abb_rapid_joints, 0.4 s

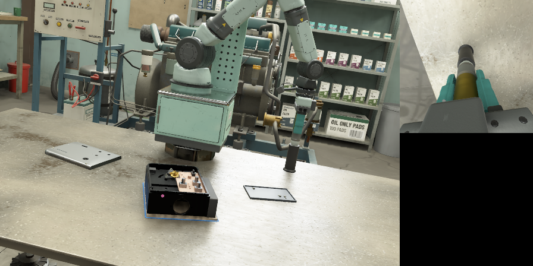R joints -75 36 22 120 -28 29 26, -24 380 163, 0 0 -100, 100 5 0, 34. Camera 1536 284 501, -95 -16 -26, -20 97 14
MoveAbsJ [-75.4,36.3,22.2,119.9,-28.0,29.0,25.6], vmax, fine, tool0;
g_MoveTo 33.6;

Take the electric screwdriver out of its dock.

MoveAbsJ [-72.4,32.2,25.8,119.6,-24.9,33.3,22.7], vmax, fine, tool0;
g_MoveTo 0.6;
